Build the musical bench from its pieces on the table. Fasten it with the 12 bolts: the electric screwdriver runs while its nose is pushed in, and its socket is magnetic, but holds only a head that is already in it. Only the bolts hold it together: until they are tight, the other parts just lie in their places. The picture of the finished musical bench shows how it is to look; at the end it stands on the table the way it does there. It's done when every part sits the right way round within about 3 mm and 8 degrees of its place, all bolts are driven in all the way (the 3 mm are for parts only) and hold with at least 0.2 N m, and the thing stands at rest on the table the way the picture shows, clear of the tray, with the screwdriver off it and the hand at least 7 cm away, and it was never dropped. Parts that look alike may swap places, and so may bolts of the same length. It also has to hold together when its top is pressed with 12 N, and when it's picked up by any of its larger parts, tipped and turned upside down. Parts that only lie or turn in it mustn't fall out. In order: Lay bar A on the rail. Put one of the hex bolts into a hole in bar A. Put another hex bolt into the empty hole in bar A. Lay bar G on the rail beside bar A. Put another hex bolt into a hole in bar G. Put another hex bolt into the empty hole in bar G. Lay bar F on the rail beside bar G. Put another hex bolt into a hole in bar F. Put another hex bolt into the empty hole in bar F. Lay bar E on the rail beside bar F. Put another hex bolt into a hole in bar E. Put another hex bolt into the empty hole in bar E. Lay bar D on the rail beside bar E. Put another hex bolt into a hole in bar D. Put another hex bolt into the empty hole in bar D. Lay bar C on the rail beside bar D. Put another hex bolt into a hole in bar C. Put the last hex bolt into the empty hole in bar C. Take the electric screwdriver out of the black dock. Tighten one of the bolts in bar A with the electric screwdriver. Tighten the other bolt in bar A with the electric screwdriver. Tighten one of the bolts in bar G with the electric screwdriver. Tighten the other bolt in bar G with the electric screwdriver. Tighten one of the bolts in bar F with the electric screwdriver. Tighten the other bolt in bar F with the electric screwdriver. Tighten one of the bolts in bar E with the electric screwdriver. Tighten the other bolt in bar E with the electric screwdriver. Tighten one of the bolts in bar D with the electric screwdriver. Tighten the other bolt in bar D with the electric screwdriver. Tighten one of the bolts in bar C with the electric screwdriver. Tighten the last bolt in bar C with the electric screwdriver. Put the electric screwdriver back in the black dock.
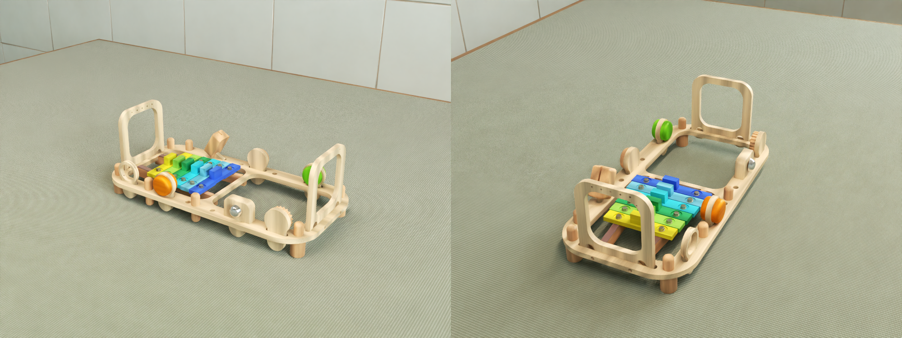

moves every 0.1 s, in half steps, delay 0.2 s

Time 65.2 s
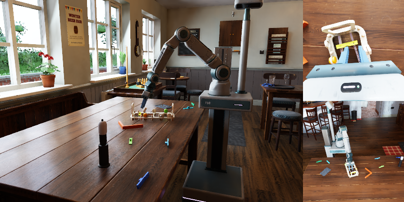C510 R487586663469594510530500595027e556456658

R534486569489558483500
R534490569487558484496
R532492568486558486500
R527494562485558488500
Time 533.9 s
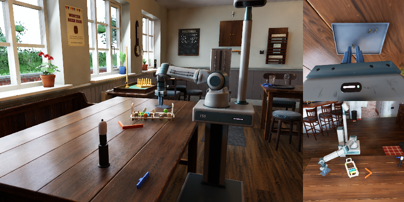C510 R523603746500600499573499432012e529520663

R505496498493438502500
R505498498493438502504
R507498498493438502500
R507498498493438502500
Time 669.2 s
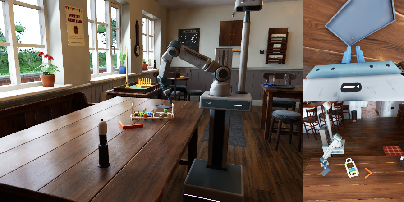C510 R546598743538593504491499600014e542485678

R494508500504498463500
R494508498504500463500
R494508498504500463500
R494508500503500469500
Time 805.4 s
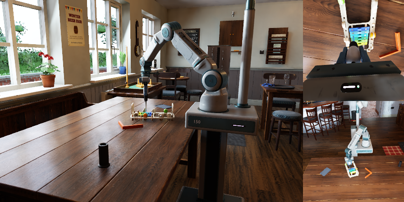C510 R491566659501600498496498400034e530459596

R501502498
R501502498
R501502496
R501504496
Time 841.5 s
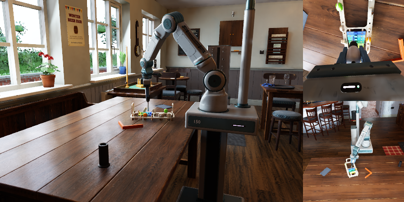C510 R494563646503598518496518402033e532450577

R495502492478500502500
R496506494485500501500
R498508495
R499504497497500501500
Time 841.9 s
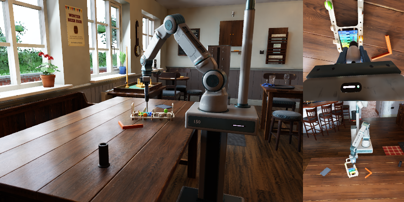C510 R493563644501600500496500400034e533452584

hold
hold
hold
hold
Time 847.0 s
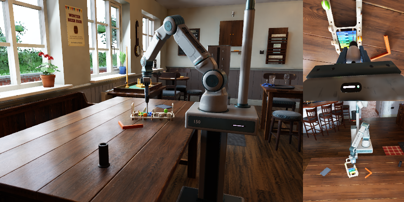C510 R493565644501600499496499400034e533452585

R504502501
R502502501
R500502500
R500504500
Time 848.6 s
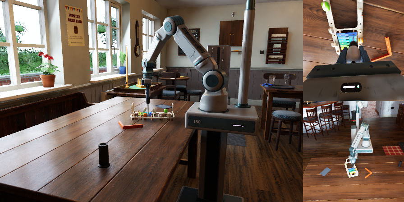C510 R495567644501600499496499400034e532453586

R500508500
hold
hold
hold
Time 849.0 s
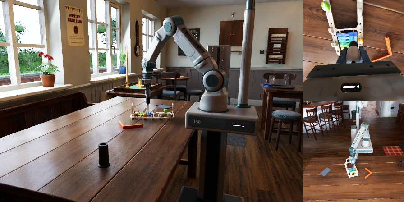C510 R495567644501600499496499400034e532453586

hold
hold
R500508500
hold
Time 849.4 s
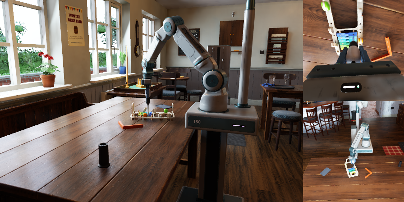C510 R495568644501600499496499400034e532453586

R500508500
hold
R501510498
hold
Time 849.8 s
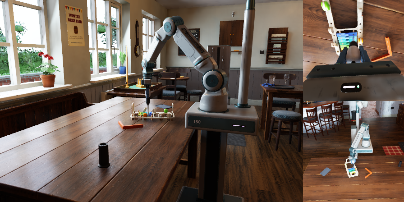C510 R495568644501600499496499400034e532453587

hold
hold
hold
hold
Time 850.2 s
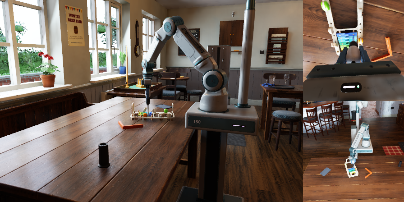C510 R495568644501600499496499400034e532453587

hold
hold
R501508498
R501510498
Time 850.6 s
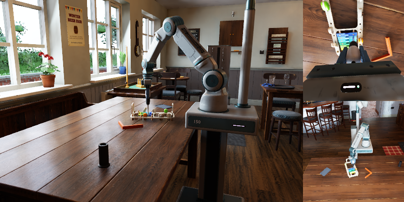C510 R495568644501600499496499400034e532453587

hold
R502508501
R500508500
hold
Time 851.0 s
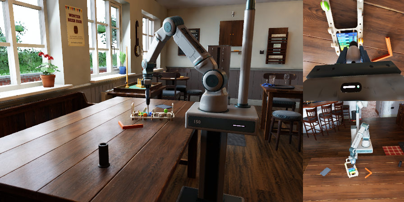C510 R495568644501600499496499400034e532453587

R500508500
hold
hold
hold
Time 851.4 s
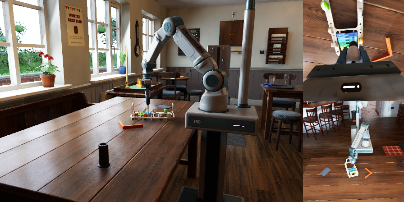C510 R495569644501600499496499400034e532453587

hold
R500508500
hold
hold
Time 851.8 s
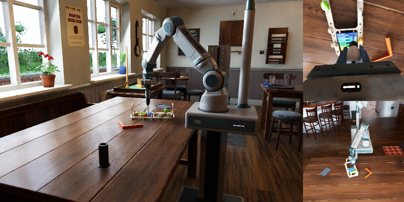C510 R495569644501600499496499400034e532453587

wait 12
R498504499
R498498499
R499494502498500499500
R499496504496500500500
R499498513489500502500
R501498520482500502500
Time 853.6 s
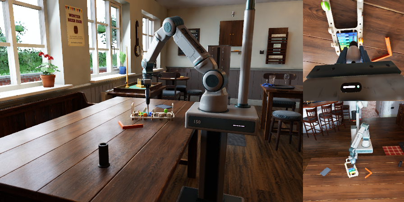C510 R495568645501600497496497400034e532454587

R501500530473500503500
R503502537467500502500
R504506540464500503500
R505510538467500502500
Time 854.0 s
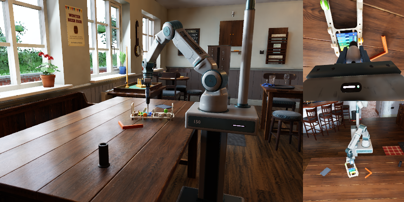C510 R495568650500597477496477403034e532461600

R504510529476500501500
R503506520485502501500
R501496509
R502490505
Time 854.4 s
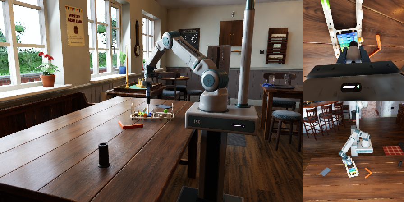C510 R495569656499591458496458409034e532472613

R503482499506500500500
R502474494515500499500
R502472494524498499500
R505474498533498498500
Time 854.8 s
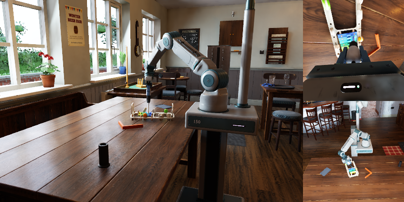C510 R496566657498593462496462408034e533469610

R508480507536500497500
R508486514535500498500
R507496516529500498500
R504500512524500499500
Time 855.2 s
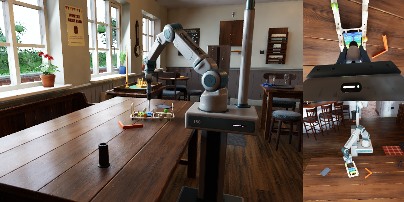C510 R497562658500599486496486401034e534459599

R500504506516500498500
R500506504509500499500
hold
hold
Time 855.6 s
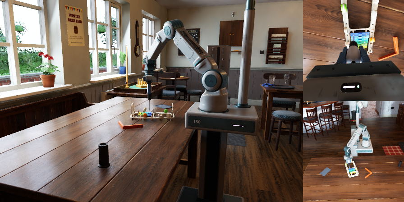C510 R497564660501600499496499400034e533457595

hold
hold
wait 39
R505502498
R508504495
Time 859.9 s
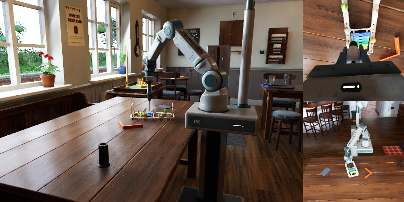C510 R497564660501600499496499400034e533457595

R508506495
R507506494
R505504498
R503502499
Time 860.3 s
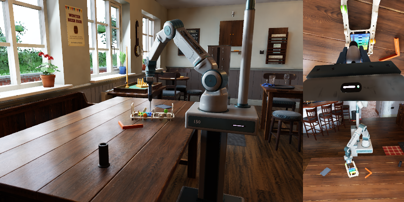C510 R499565659501600499496499400034e533456595

hold
R500504500
R500504500
R500504500
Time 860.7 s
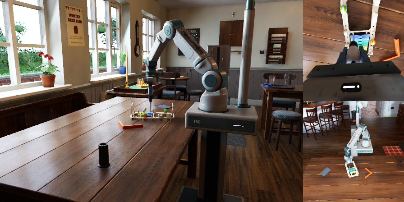C510 R499566659501600499496499400034e533456595

R503506499
hold
R503506499
R503508499
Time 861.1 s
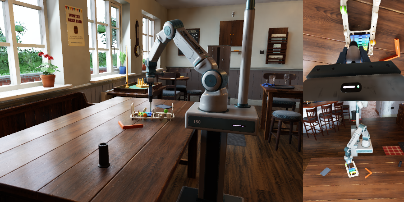C510 R499566659500600499496499400034e533457595

hold
R503508499
hold
R501508498
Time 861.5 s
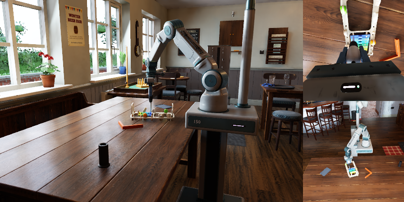C510 R500567659500600499496499400034e533457595

R501510498
hold
hold
hold
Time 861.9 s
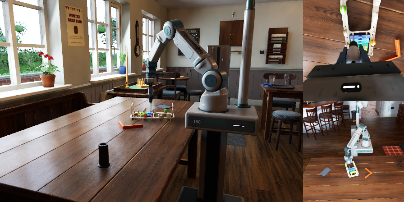C510 R500567659501600499496499400034e533457595

R501508498
hold
hold
hold
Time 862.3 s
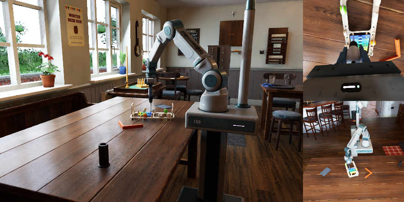C510 R500567659501600499496499400034e533457595

hold
hold
R503508499
R503510497
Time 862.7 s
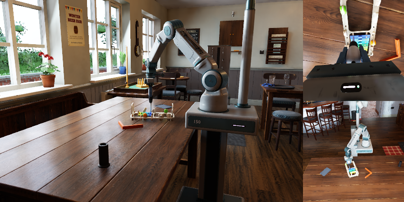C510 R500568659501600499496499400034e533457595

R501508496
hold
R501508498
hold
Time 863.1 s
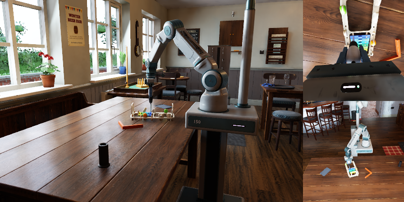C510 R500568659500600500496500400034e533457595

R502508501
R500508500
hold
hold
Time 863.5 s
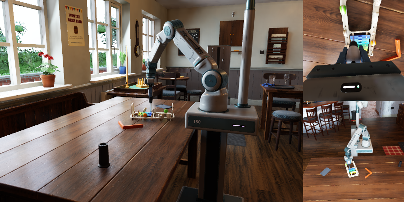C510 R500568659500600499496499400034e533457595

R501508498
hold
hold
R500508500
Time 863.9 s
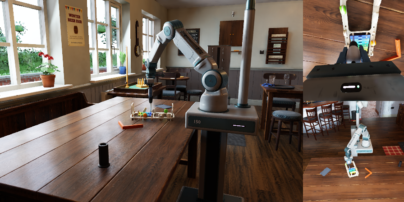C510 R499568659501600499496499400034e533457595

hold
R501508498
R501508498
hold
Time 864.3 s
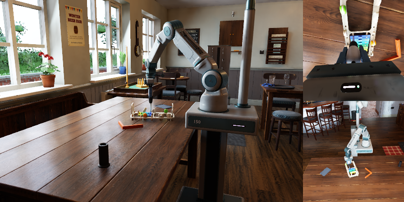C510 R499568659501600499496499400034e532457595

hold
hold
hold
hold
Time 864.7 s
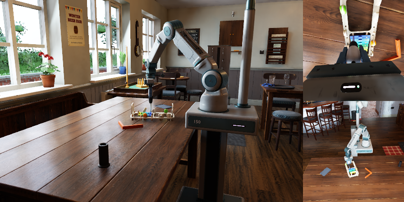C510 R499568659501600499496499400034e533457595

R501508498
hold
hold
hold
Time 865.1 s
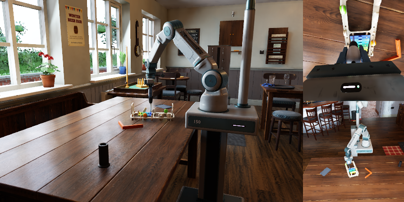C510 R499569659501600499496499400034e533457595

hold
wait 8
R500506500
R498502499
R498498499
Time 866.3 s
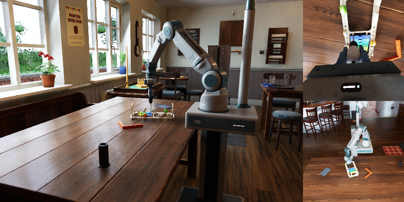C510 R499568659501600499496499400034e532457595

R497496497503500499500
R497498490509500499500
R499500480517500500500
R500502472526500499500
